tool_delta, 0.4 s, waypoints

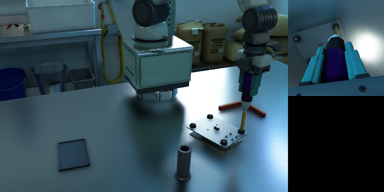R 333 403 857, 1 100 0, 56 0 -83, 32. Camera 1364, 0 44 90, 100 1 0

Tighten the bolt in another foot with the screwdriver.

R502500500500500500468
